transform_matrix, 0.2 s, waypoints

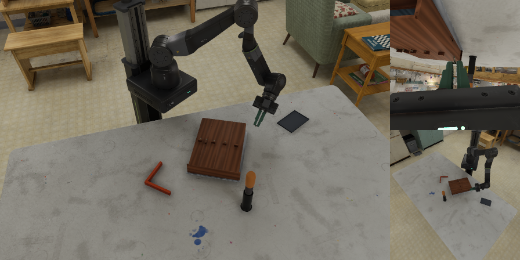R 568 112 123, 16 -80 -57, 92 33 -21, 6. Base. Camera 1118 -838 1172, -50 49 -71, 72 69 -3
matrix: -0.361 0.919 0.160 0.568 0.493 0.334 -0.803 0.112 -0.791 -0.211 -0.574 0.123; gripper: 0.006
base: 0.000 0.000 0.000

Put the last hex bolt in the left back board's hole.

matrix: -0.280 0.913 0.297 0.557 0.379 0.389 -0.840 0.060 -0.882 -0.123 -0.455 0.129; gripper: 0.001
